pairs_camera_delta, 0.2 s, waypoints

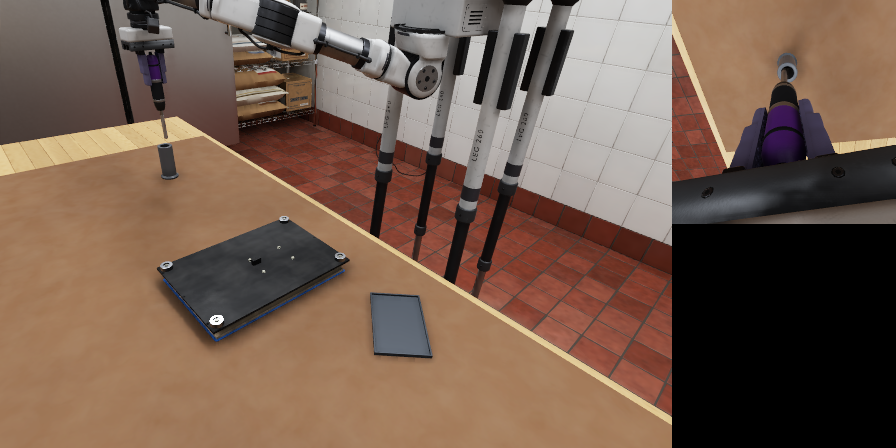R -464 -372 1037, -4 85 52, -67 37 -65, 30. Base. Camera 529, 6 -85 -52

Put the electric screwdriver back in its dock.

position x=-8 y=+1 z=+5 rotation rx=-0.2 ry=-0.2 rz=+0.8 grip=-29 | base forward=+0 left=+0 turn_left=+0.0
